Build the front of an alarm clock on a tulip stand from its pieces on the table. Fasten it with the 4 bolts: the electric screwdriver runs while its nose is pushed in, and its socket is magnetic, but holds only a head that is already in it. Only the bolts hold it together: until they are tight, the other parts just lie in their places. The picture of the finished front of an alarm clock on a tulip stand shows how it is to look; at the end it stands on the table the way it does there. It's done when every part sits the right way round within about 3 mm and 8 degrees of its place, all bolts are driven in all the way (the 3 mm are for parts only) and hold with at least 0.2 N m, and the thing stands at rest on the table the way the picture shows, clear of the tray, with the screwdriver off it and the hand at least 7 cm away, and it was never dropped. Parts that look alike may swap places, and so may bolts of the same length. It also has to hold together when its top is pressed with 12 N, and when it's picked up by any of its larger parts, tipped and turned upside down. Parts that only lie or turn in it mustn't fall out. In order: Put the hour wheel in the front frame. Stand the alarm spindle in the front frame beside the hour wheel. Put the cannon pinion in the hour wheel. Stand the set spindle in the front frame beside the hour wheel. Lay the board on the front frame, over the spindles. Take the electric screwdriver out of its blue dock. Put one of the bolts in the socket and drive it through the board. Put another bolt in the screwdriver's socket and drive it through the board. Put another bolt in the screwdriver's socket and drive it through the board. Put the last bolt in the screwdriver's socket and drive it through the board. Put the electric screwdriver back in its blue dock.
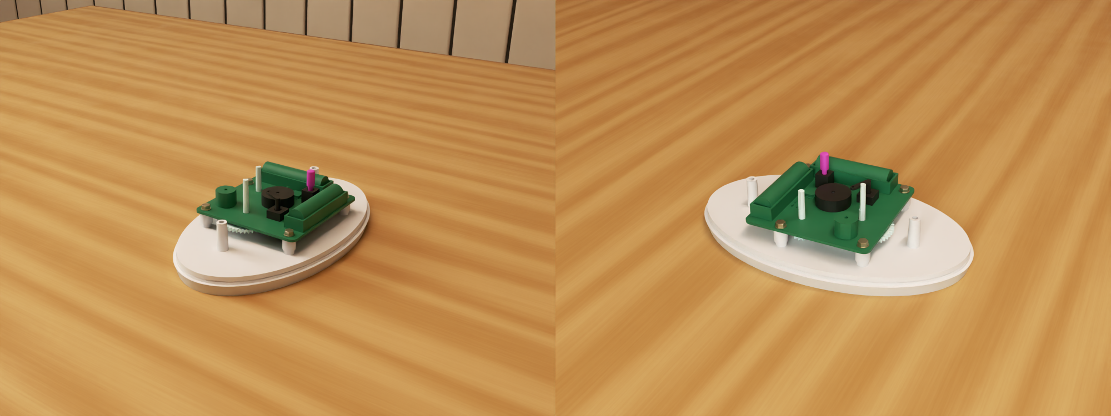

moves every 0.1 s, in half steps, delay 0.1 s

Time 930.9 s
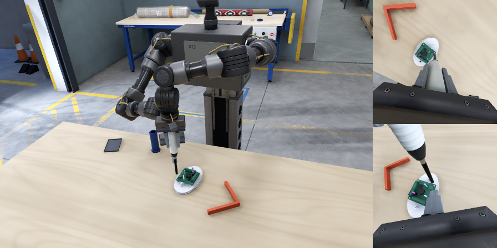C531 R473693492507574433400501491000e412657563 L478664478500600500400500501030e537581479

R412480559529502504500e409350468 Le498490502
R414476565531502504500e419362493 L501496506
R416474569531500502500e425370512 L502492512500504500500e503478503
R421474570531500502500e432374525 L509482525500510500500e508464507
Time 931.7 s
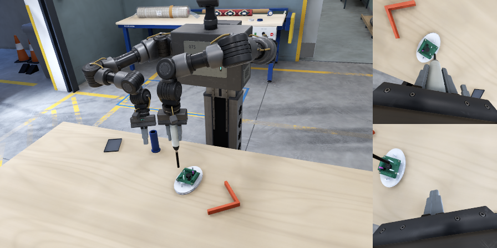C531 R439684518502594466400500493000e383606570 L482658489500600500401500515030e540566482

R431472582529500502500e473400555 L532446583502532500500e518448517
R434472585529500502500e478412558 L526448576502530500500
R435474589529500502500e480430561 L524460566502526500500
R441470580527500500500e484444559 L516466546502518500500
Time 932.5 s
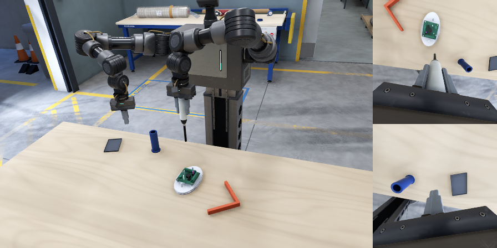C531 R416674548500600499400500493000e376582590 L489644510500600500410500543030e544554486

R497498505
L502500500
hold
hold
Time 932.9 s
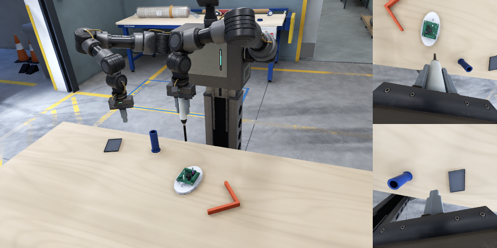C531 R415673549500600501400500493000e377581590 L489644510500600500410500543030e543554486

hold
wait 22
B500500498
R497500507500502500500 L495498503 B500500490
R492500520500504500500 L485498507500504500500 B500500477
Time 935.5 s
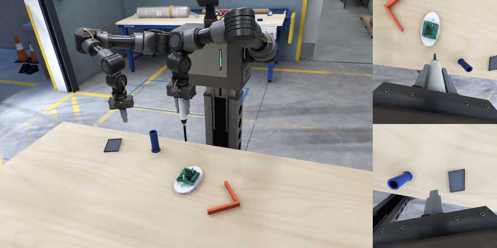C531 R414673551500600501400500494000e376581592 L488644511500600500410500544030e542554486

R484500538500508500500 L471498517500510500500 B500500461
R478500553500512498500 L461498524500512500500 B500500448
R479502558499514498500 L459498530498512499500 B500500439
R488500552500512500500 L466496526498510501500 B500500432
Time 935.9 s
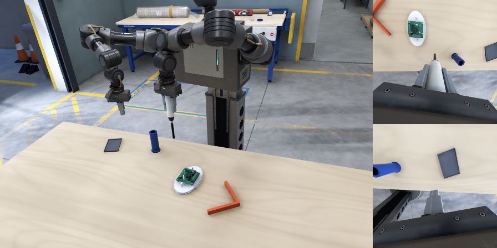C531 R405674577501600501401501516000e375583625 L469644522501600500422500562030e519555491

R496498540501508502500 L478496521500508500500 B500500427
R501498526501506502500 L489498514501506502500 B500500426
R502498513 L495498507 B500500429
R500500500500500500500 L500498500 B500500435
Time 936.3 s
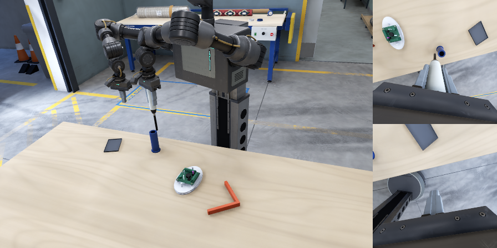C531 R403673612500600501409500541000e385584665 L450644542500600500441500580030e492555500

R500500486500496500500 L506498491500498500500 B500500443
R500500473500494500500 L513498481500494500500 B500500454
R496498460500492500500 L520498471500492500500 B500500468
R494498447500490500500 L523498462500490500500 B500500484
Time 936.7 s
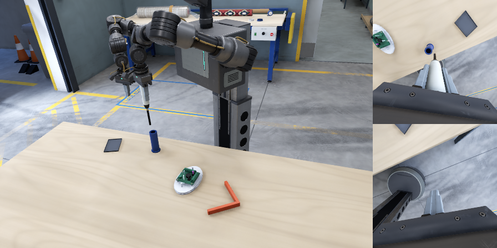C531 R405674626500600500414500551000e393583681 L444644551500600500450500586030e480555503

R492498440500488500500 L527498458502488499500
R494498446500488500500 L523498463501488499500
R496498460500490500500 L517498474500492500500
R500500482 L511498488500496500500
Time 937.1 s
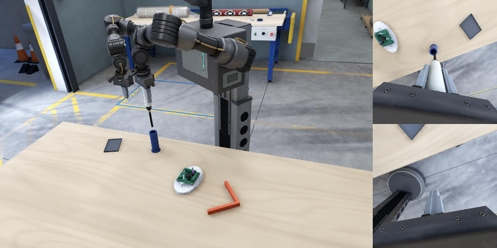C531 R404673616501600501410500544000e391582671 L448644544500600500444500583030e482555497

R500500494
L501498501
hold
hold
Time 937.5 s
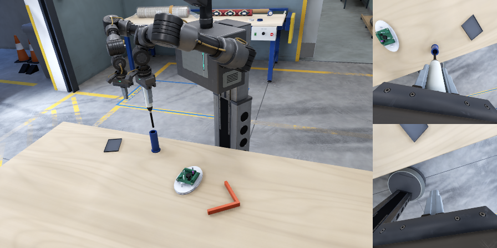C531 R403673615501600500410500544000e390582670 L449644544500600500443500582030e483555496

hold
hold
hold
hold
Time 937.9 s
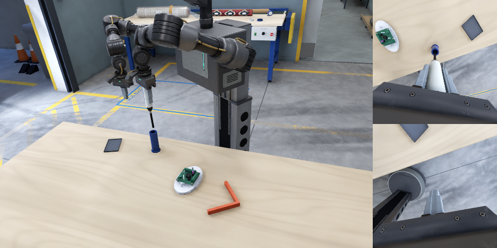C531 R404673615500600500410500544000e390582670 L449644544500600500443500582030e483555496

hold
hold
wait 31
L500502500
L500510500
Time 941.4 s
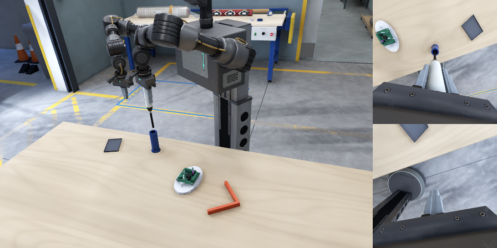C531 R404673615500600500410500544000e390582670 L449644544500600500443500582030e483555496

L500522503
L500532503499500501500
L501542501
L501554499
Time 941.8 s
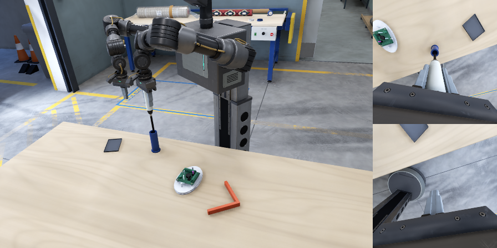C531 R404673615500600500410500544000e390582670 L448651544500600500443500582030e480560496

L501566499
L501572499
L501572501
L501566501
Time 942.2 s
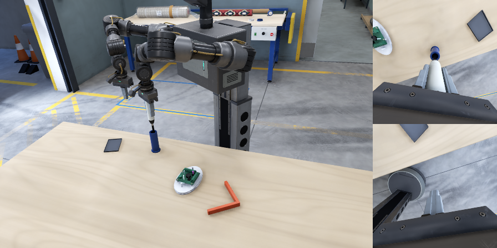C531 R403673615500600500410500544000e390582670 L449666544500600500443500582030e476571495

L500556503
L500542500e490528504
L500530500
L501520499
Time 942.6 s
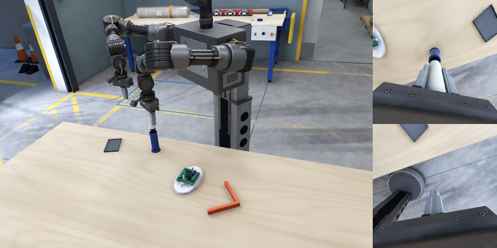C531 R403673615500600500410500544000e390582670 L448676544500600500443500582030e473578496

L501514501
L503506503
L504502504
hold
hold
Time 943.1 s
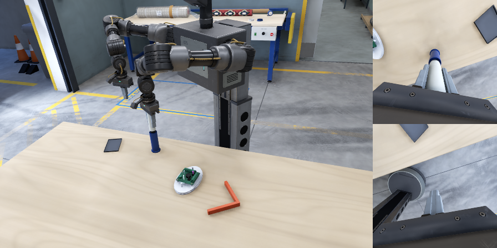C531 R404673615501600500410500544000e390582670 L448677544499600499443500582030e473579496

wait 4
L504504504501500499526
hold
hold
hold
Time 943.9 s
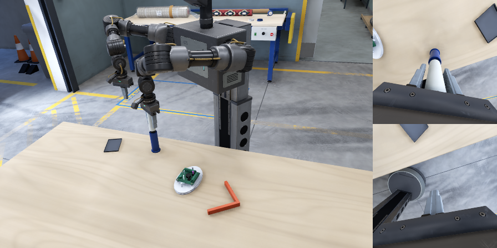C531 R404673615500600500410500544000e390582670 L448678544499600499443500582056e473580497

L501498499
L501484499
L501464499
L500446500
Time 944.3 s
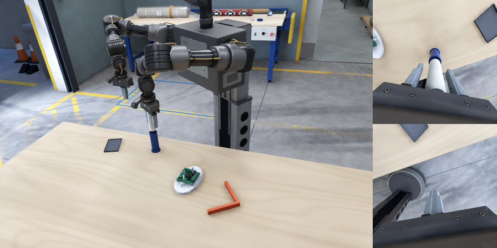C531 R404673615501600500410500544000e390582670 L449675544500600500443500582056e474577496

L499436501
L500432500
L501430499
L503438500e520450501
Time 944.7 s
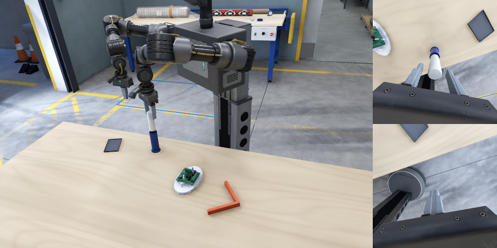C531 R404673615501600500410500544000e390582670 L448661544499600500443500582056e477567495

L500450500
L500466500
L500480500
hold
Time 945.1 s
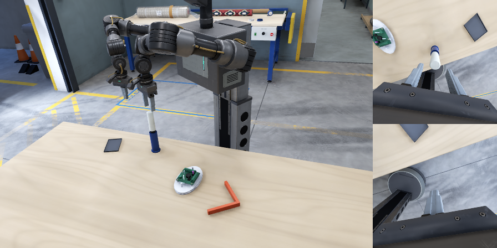C531 R404673615500600500410500544000e390582670 L449653544500600500443500582056e480561496

hold
hold
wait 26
L505500493500502500464
L514504474500506500500
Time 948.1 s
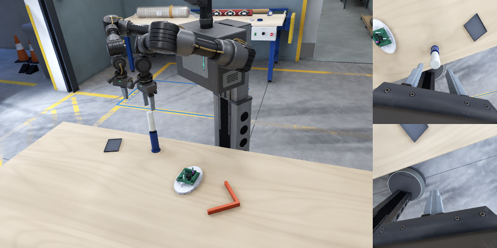C531 R404673615500600500410500544000e390582670 L449653544500600500443500582056e480561496

L528510451500508500500
L539516430500512500500
L546522419500514500500
L549528416500514500500e552514429
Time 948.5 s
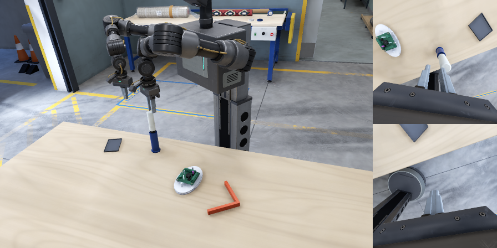C531 R404673615501600500410500544000e390582670 L455655533499600500449500586020e487563484

L550536418501514499500
L545540422500514500500
L544544423499514499500
L544548423499514499500
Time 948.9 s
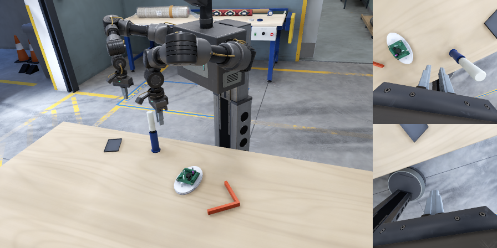C531 R404673615500600500410500544000e390582670 L463662518500600500457500590020e496567473

L544552423500514500500e557536446
L542554424500514500500
L539556427500512500500
L539562430500512500500
